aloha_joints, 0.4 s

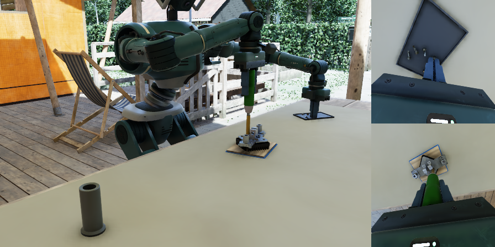R joints 89 27 -74 100 -89 105 73, 440 -84 195, 1 0 -100, 0 -100 0, 31. L joints 58 71 -66 88 -100 83 93, 447 453 15, 0 0 -100, 98 -22 0, 3. Torso joints 303. Base. Camera 1005 -1003 379, -65 71 -26, 74 67 -1
[1.016, 1.231, -1.156, 1.536, -1.744, 1.448, 1.624, 0.02, 1.559, 0.477, -1.288, 1.748, -1.546, 1.840, 1.268, 0.29, 0.303, 0.000, 0.000, 0.000]

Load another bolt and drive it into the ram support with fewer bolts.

[1.012, 1.227, -1.159, 1.531, -1.746, 1.442, 1.622, 0.00, 1.555, 0.478, -1.302, 1.746, -1.546, 1.830, 1.267, 0.00, 0.305, 0.000, 0.000, 0.000]
